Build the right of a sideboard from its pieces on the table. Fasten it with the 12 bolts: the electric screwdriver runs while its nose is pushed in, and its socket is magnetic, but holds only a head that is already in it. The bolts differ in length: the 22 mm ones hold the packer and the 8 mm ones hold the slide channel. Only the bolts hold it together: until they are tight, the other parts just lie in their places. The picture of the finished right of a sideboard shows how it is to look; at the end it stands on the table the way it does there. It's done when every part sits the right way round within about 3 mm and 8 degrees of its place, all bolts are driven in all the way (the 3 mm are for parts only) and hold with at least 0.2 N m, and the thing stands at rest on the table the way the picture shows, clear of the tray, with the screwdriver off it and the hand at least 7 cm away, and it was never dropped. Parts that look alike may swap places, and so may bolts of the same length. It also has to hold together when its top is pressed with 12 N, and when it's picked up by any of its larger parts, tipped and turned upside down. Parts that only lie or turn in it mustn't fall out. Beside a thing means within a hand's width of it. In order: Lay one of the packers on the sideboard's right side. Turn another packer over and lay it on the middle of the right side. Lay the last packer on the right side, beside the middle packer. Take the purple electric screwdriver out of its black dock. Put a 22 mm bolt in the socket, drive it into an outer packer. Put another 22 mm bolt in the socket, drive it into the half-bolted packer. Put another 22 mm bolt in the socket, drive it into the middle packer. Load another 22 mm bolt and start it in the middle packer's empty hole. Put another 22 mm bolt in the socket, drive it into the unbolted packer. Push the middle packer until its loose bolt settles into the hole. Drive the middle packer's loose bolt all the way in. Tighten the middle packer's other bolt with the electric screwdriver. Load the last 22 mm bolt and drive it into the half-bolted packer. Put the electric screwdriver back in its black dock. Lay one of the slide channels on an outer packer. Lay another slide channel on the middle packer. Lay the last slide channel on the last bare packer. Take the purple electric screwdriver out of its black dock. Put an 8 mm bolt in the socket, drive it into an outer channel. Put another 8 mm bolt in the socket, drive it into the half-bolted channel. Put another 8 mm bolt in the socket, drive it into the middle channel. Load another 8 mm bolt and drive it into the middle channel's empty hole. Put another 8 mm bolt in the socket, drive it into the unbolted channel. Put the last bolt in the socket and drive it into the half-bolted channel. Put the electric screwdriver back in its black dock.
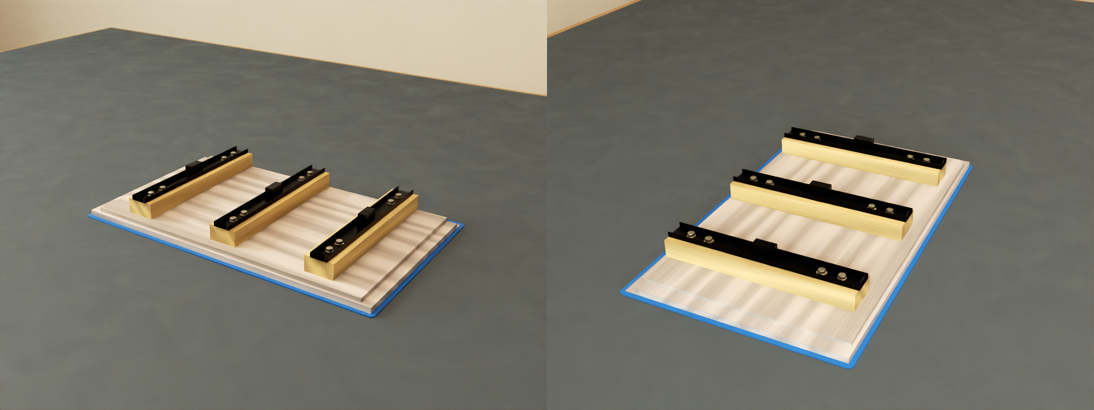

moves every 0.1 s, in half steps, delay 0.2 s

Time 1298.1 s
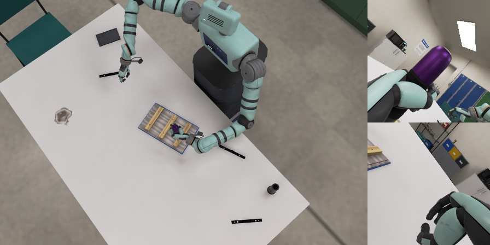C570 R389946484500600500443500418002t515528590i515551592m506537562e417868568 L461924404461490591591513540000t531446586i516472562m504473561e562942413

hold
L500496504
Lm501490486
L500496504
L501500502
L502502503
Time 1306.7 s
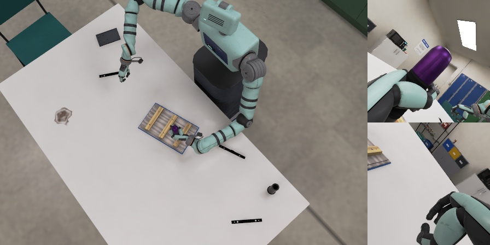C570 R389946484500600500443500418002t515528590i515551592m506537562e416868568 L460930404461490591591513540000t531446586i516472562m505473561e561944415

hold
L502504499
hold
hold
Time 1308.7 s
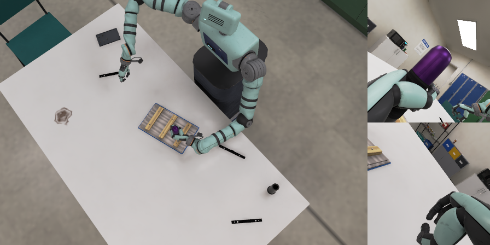C570 R389946484500600500443500418002t515528590i515551592m506537562e416868568 L460931404461490591591513540000t531446586i516472562m505473561e561944416

hold
L503504501
Li502490482
L503506501
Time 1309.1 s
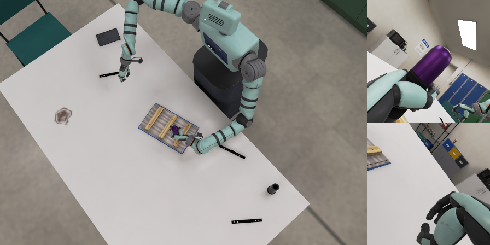C570 R389945484500600500443500418002t515528590i515551592m506537562e416868568 L460931404461490591591513540000t531446586i516472562m505473561e561944416

hold
hold
L502504499
hold
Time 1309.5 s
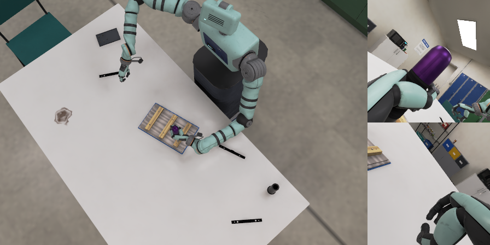C570 R389945484500600500443500418002t515528590i515551592m506537562e416868568 L460931404461490591591513540000t531446586i516472562m505473561e561944416

hold
L503504501
L503506501
hold
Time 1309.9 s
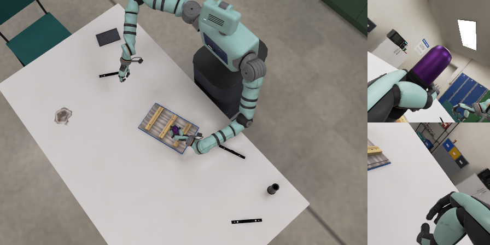C570 R389946484500600500443500418002t515528590i515551592m506537562e416868568 L460931404461490591591513540000t531446586i516472562m505473561e561944416

hold
hold
hold
hold
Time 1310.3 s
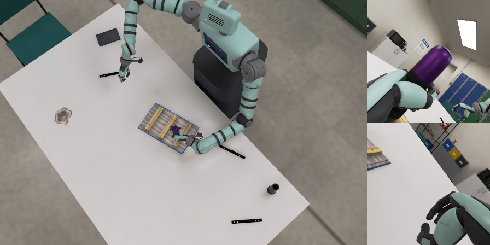C570 R389945484500600500443500418002t515528590i515551592m506537562e416868568 L460932404461490591591513540000t531446586i516472562m505473561e561944416

hold
hold
L503506501i501490481
hold
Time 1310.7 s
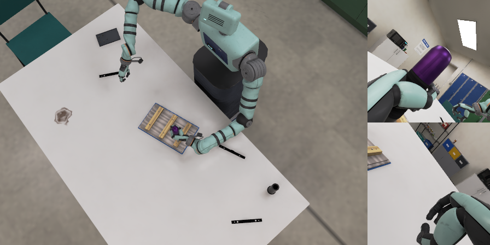C570 R389945484500600500443500418002t515528590i515551592m506537562e416868568 L460932404460490591590513541000t531446586i516471562m505472561e561944416

L503506501503502501500
hold
hold
hold
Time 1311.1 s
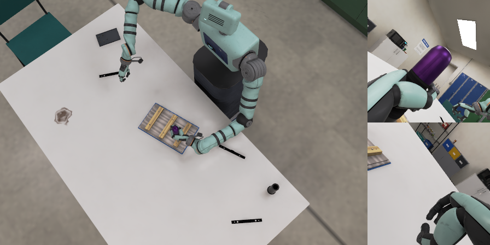C570 R389945484500600500443500418002t515528590i515551592m506537562e416868568 L460932404461491592591513540000t531446586i516472562m505473561e561944416

Le480518525
hold
hold
hold
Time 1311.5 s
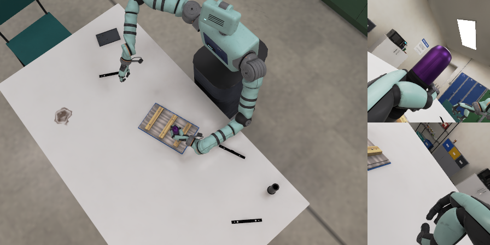C570 R389946484500600500443500418002t515528590i515551592m506537562e416868568 L460932404461491592591513540000t531446586i516472562m505473561e559946418

hold
hold
hold
hold
Lm499490485
hold
hold
Li502490481
hold
hold
hold
hold
hold
Lm500490486
hold
hold
hold
hold
hold
hold
hold
hold
Li501490481
hold
hold
hold
hold
Lm500490486
hold
hold
hold
hold
hold
hold
hold
hold
Li502490481
hold
hold
hold
hold
hold
hold
hold
hold
hold
hold
hold
Li501490481
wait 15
Li502490481
hold
hold
hold
hold
hold
hold
hold
hold
hold
hold
Li501490481
hold
hold
hold
hold
hold
hold
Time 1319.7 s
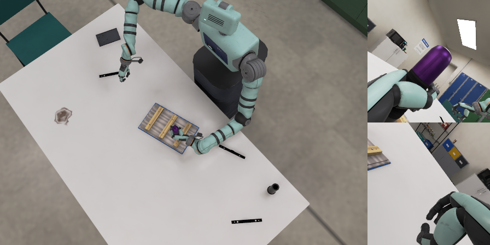C570 R389945484500600500443500418002t515528590i515551592m506537562e416868568 L460932404461491592591513540000t531446586i516472562m505473561e559946418

hold
hold
hold
hold
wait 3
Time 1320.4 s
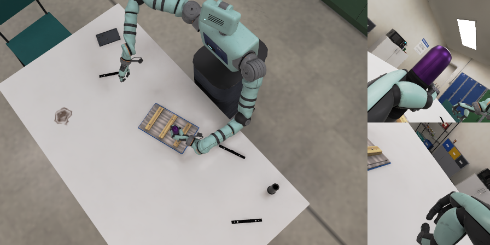C570 R389945484500600500443500418002t515528590i515551592m506537562e416868568 L460932404461491592591513540000t531446586i516472562m505473561e559946418

hold
hold
hold
Li502490481
hold
hold
hold
hold
hold
hold
hold
hold
hold
hold
Li501490481
hold
hold
hold
hold
hold
Lm499490486
hold
hold
hold
Lm500490486
hold
hold
hold
hold
Li502490481
hold
hold
hold
hold
hold
hold
hold
hold
hold
hold
Lm500490486
hold
hold
Li501490481
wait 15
L502504499i502490481
hold
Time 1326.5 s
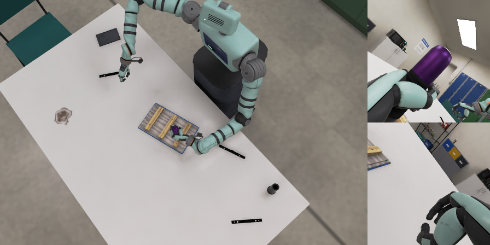C570 R389945484500600500443500418002t515528590i515551592m506537562e416868568 L460932404461491592591513540000t531446586i516472562m505473561e559946418

L502502499
L502500499501500502500
L502496499
L503494498
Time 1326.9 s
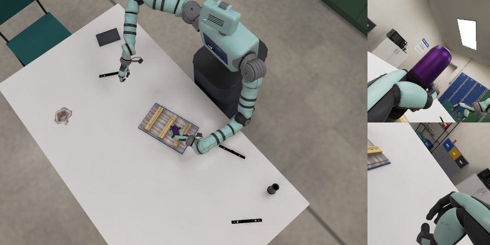C570 R389946484500600500443500418002t515528590i515551592m506537562e416868568 L460931404461491592591513540000t531446586i516472562m505473561e559946418

L504490500
L504480500
L504468502
L507458508
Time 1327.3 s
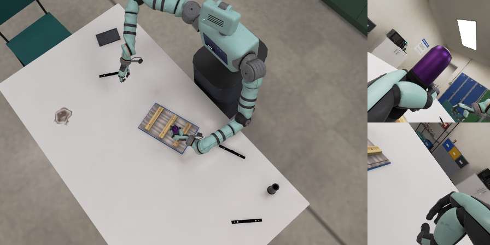C570 R389946484500600500443500418002t515528590i515551592m506537562e416868568 L460929404461490592591513540000t531446586i516472562m505473561e559946418

L518462524500498500500
L532478549500494500500
L542492566501492502500
L547500575502492503500
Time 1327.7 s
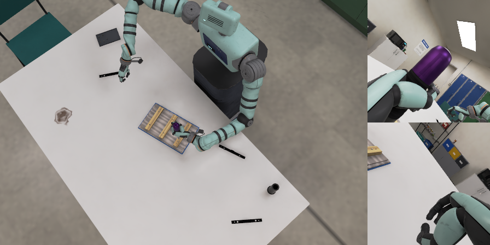C570 R389945484500600500443500418002t515528590i515551592m506537562e417868568 L464923410459490591590513542000t531446586i516472562m505473561e566947419

L543510568501494502500
L528520546501496502500
L516526523i501490481
L508524509500500500500
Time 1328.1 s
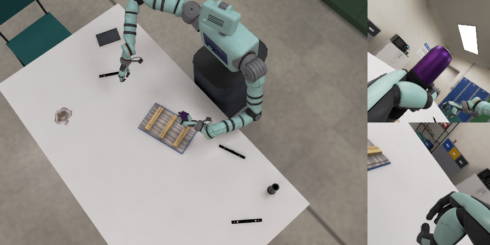C570 R389945484500600500443500418002t515528590i515551592m506537562e416868568 L472926423454487588587514548000t531446586i516472562m505473561e577953431

L504514502
hold
hold
hold
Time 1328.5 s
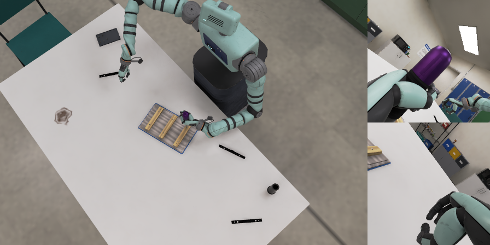C570 R389946484500600500443500418002t515528590i515551592m506537562e416868568 L473929424453487588587513548000t530446586i516472562m504473561e578954434

hold
hold
hold
hold
hold
hold
Li502490481
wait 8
Li502490482
hold
hold
Lm501490487
hold
hold
hold
hold
Lm500490486
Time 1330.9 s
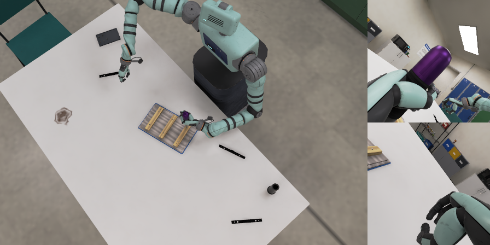C570 R389946484500600500443500418002t515528590i515551592m506537562e416868568 L473929424454487588587513548000t531446586i516472562m505473561e578954434

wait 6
L502496499m499490486
L501494497
L502494499
hold
hold
Lm500490486
hold
hold
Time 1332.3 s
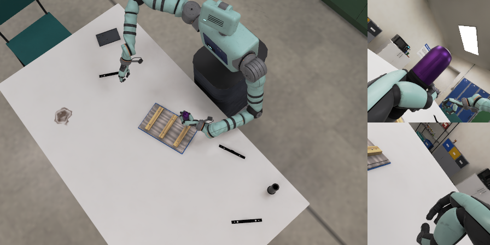C570 R389946484500600500443500418002t515528590i515551592m506537562e416868568 L473929424454487588587513548000t531446586i516472562m505473561e577954434

hold
hold
hold
hold
Lm501490486
hold
hold
hold
hold
Lm500490486
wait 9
Lm499490486
hold
hold
hold
Lm500490486
hold
hold
hold
hold
hold
hold
Lm501490486
hold
hold
Li501490482
hold
hold
hold
Lm500490486
hold
hold
hold
hold
hold
hold
hold
hold
Li502490482m499490486
hold
hold
hold
hold
hold
Lm500490485
hold
Lm501490486
hold
hold
hold
hold
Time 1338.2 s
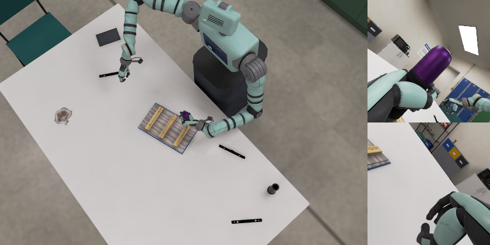C570 R389946484500600500443500418002t515528590i515551592m506537562e416868568 L473929424454487588587513548000t531446586i516472562m505473561e577954434

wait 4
L503496501m500490486
L503498501
L503502501
L503506501
L503506501
L503506501500500500500
L502504499503500501500
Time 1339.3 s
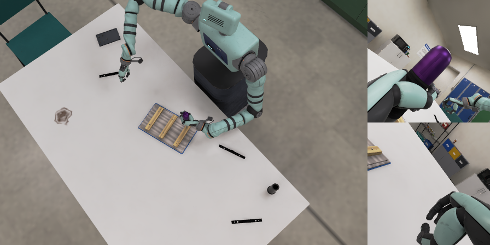C570 R389945484500600500443500418002t515528590i515551592m506537562e416868568 L473930424454488588587514548000t531446586i516472562m505473561e577954434

hold
hold
L503502501
L503504501
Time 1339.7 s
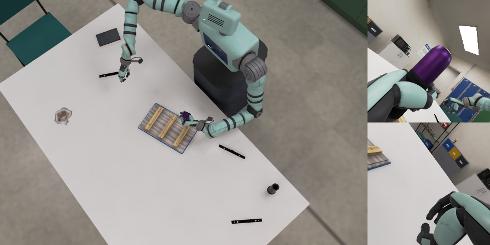C570 R389946484500600500443500418002t515528590i515551592m506537562e416868568 L473931424453487588587513548000t531446586i516472562m505473561e577954434

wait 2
L500502500
L500504500
Lm499490486
hold
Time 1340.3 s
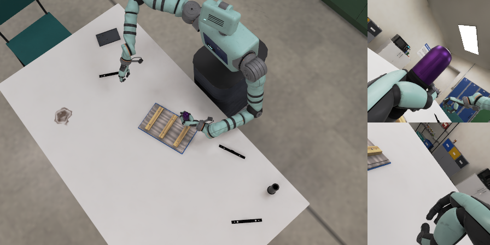C570 R389946484500600500443500418002t515528590i515551592m506537562e416868568 L473931424454487588587514548000t531446586i516472562m505473561e577954434

hold
hold
Lm500490486
hold
hold
hold
hold
L503504498
hold
hold
hold
L502504499
Lm500490486
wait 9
Le513490479
hold
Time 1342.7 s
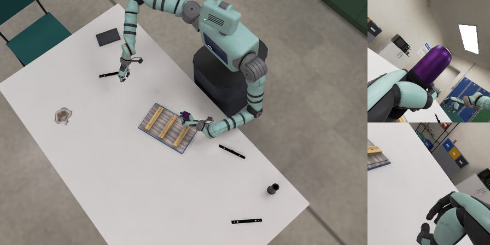C570 R389946484500600500443500418002t515528590i515551592m506537562e416868568 L473931424454488588587513548000t531446586i516472562m505473561e577954434

R502496499
hold
hold
hold
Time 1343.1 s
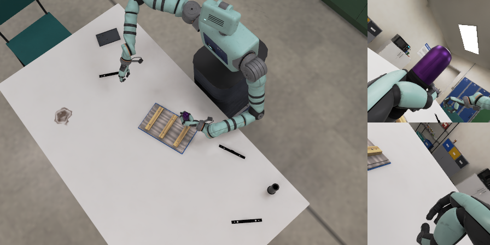C570 R389945484500600500443500418002t515528590i515551592m506537562e416868568 L473931424454488588587513548000t531446586i516472562m505473561e579953431

hold
hold
hold
hold
hold
hold
hold
hold
hold
hold
hold
hold
hold
hold
hold
hold
Li501490481
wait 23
Li502490482
hold
hold
hold
hold
hold
hold
hold
hold
hold
hold
hold
hold
hold
hold
hold
hold
hold
hold
hold
hold
hold
hold
Li501490482
hold
hold
hold
hold
hold
hold
hold
hold
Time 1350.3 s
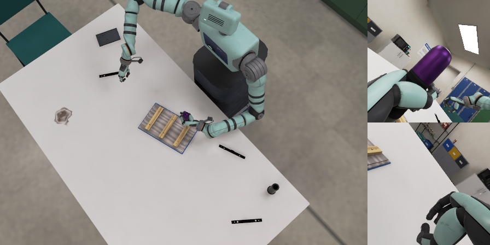C570 R389945484500600500443500418002t515528590i515551592m506537562e416868568 L473931424454488588587513548000t531446586i516472562m505473561e579953431

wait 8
L502502499
L502500499
L503496501501500502500
L503494501
L503492501
L502482499
L502466499
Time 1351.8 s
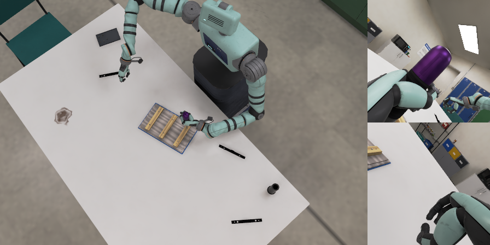C570 R389945484500600500443500418002t515528590i515551592m506537562e416868568 L473930424454488588587513548000t531446586i516472562m505473561e580952430

L509450495500498500500
L521442488500494500500
L539446471498486501500
L561454449498480501500
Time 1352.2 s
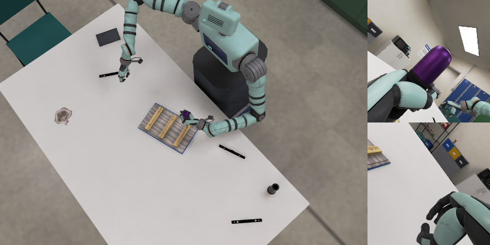C570 R389945484500600500443500418002t515528590i515551592m506537562e416868568 L475921422452487586586513550000t530446586i516472562m504473561e582950426

L571458439500476500500i502490482
L572458436500474500500
L572460436500474500500
L575462437500474500500
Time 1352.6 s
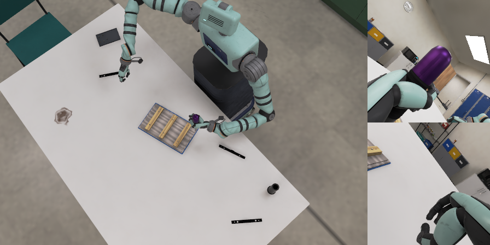C570 R389945484500600500443500418002t515528590i515551592m506537562e416868568 L489912408437487576575513564000t530446586i516472562m504473561e596945425

L575462437500472500500
L572460436498472501500
L573462438499474503500
L576468439501474502500
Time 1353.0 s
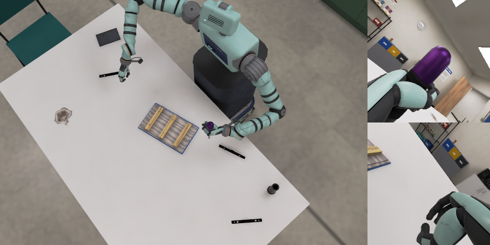C570 R389945484500600500443500418002t515528590i515551592m506537562e416868568 L505904393422488562560513579000t530446586i516472562m504473561e609939428

L576472439500472500500
L573472438500472500500
L572474436500472500500
L574478435500472500500
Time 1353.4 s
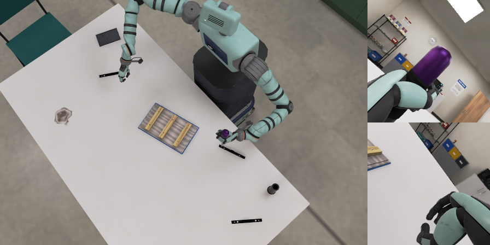C570 R389945484500600500443500418002t515528590i515551592m506537562e416868568 L521898379411487544543513589000t530446586i516472562m504473561e617935432

L574480435500472500500
L574482435500472500500
L575486434500470500500
L577490433499470498500
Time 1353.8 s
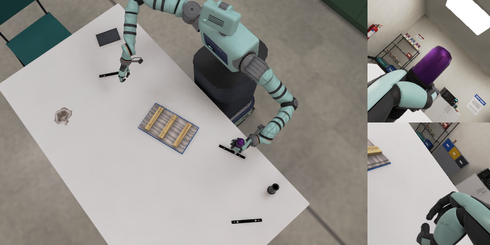C570 R389945484500600500443500418002t515528590i515551592m506537562e416868568 L537894363404487525524513596000t530446586i516472562m504473561e622931434

L575494434499470498500m501490486
L576500436500470500500
L576506436500470500500
L578508435499470498500
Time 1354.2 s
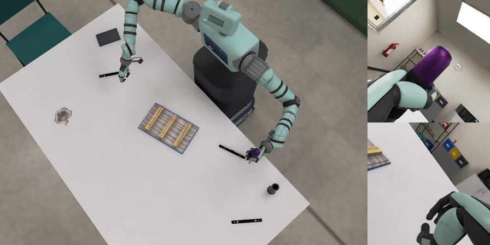C570 R389945484500600500443500418002t515528590i515551592m506537562e416868568 L554893348401487504502513599000t530446586i516472562m505473561e624930435

L579506437499470498500i502490482m500490486
L579504437500468500500e506486490
L578502435502468499500
L575502434501470497500
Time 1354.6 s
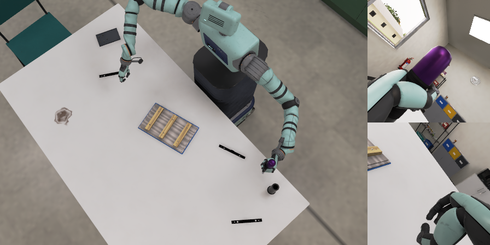C570 R389945484500600500443500418002t515528590i515551592m506537562e416868568 L571895333403486482480513597000t530446586i516472562m505473561e623930433

L564502443499472498500
L548502455500478500500
L528500473502486499500
L511498491
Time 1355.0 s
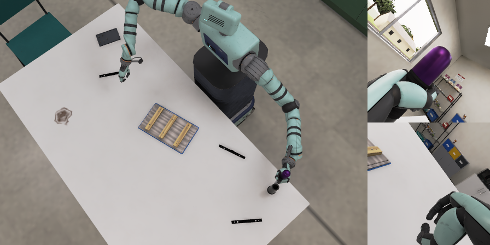C570 R389945484500600500443500418002t515528590i515551592m506537562e416868568 L584896320407487466464513592000t531446586i516472562m505473561e621928429

hold
L502496503501498497500
hold
hold
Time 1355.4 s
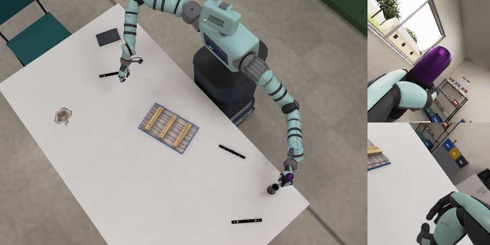C570 R389945484500600500443500418002t515528590i515551592m506537562e416868568 L587897318408487462460513591000t531446586i516472562m505473561e621928427

hold
hold
Lm499490486
hold
hold
Lm500490486
hold
hold
hold
hold
hold
hold
hold
Lm501490486
hold
hold
hold
Lm500490486
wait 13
Lm499490486
hold
hold
hold
Lm500490486
hold
hold
hold
hold
Lm501490486
hold
hold
hold
hold
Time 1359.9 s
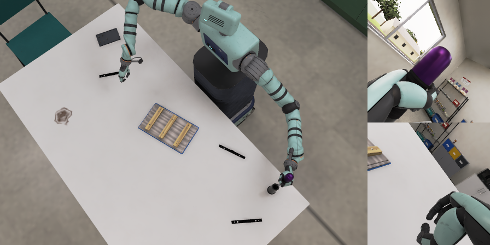C570 R389945484500600500443500418002t515528590i515551592m506537562e416868568 L587897318409487461460513591000t531446586i516472562m505473561e621927427

hold
hold
hold
hold
Lm500490486
hold
hold
hold
hold
hold
hold
hold
hold
Lm499490486
hold
hold
hold
hold
hold
Lm500490487
hold
Lm501490487
hold
hold
hold
hold
hold
hold
hold
hold
hold
hold
hold
Lm500490486
hold
hold
hold
hold
hold
hold
hold
hold
Lm499490486
hold
hold
hold
hold
Lt497490494
Lm500490486
hold
hold
Lm501490487
hold
hold
hold
hold
Lt498490494
hold
hold
Lm500490486
hold
hold
Lt498490493
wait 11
Lm499490486
hold
hold
hold
hold
Lm500490486
hold
hold
hold
Lm501490486
hold
hold
hold
hold
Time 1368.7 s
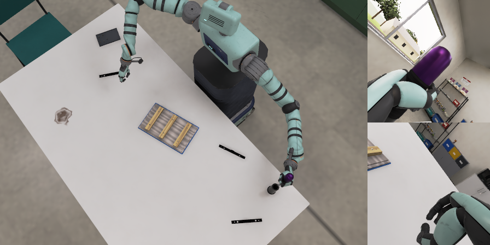C570 R389945484500600500443500418002t515528590i515551592m506537562e416868568 L587897318409487461460513591000t530446587i516472562m505473561e621927427

hold
hold
hold
hold
hold
Lm500490486
hold
hold
hold
hold
hold
hold
Lt497490494m499490486
hold
hold
hold
hold
hold
Lm500490487
hold
hold
Lm501490486
Lt498490493
hold
hold
hold
hold
hold
hold
hold
hold
hold
hold
Lm500490486
hold
hold
hold
hold
hold
Lm499490487
hold
hold
hold
hold
hold
Lm500490486
hold
hold
Lm501490486
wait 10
L499498503
L499506503501500497500m500490486
L497516502502500496500
L494526501502500496500
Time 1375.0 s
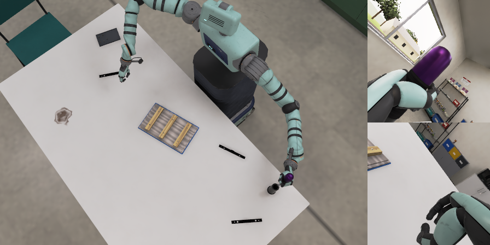C570 R389945484500600500443500418002t515528590i515551592m506537562e416868568 L587897317409487461460513591000t531446586i516472562m505473561e621928427

L494532501
L495534503501500497500
L497536502
L499534503501500497500
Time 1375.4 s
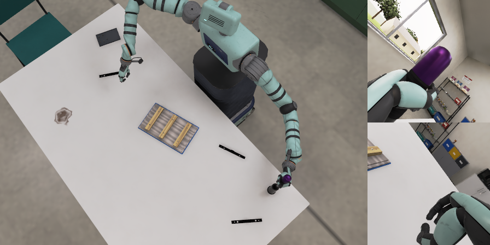C570 R389945484500600500443500418002t515528590i515551592m506537562e416868568 L586904317408489461460512591000t531446586i516472562m505473561e618931428

L502534503m499490486
L502536503
L499538503
L498542504
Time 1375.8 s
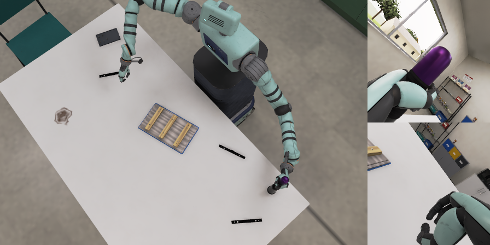C570 R389945484500600500443500418002t515528590i515551592m506537562e416868568 L585914317408490461460513591000t531446586i516472562m504473561e611938429

L500544504
L499544503
L499542503m500490487
L501532502
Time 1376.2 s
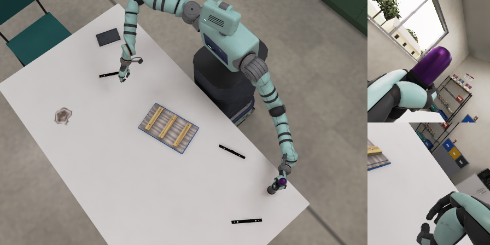C570 R389945484500600500443500418002t515528590i515551592m506537562e416868568 L585925317408490461460513591000t531446586i516472562m504473561e604943429

L501518502m501490487
L499506503
L499498503
hold
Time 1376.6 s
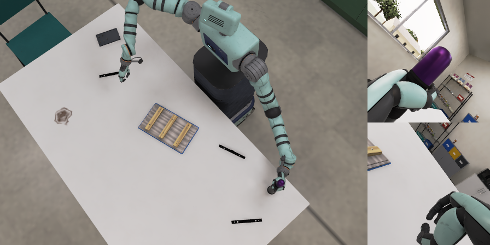C570 R389945484500600500443500418002t515528590i515551592m506537562e416868568 L585932317408490461460513591000t531446586i516472562m505473561e601945428

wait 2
L502496503
L503500505
L502504508
L501504506
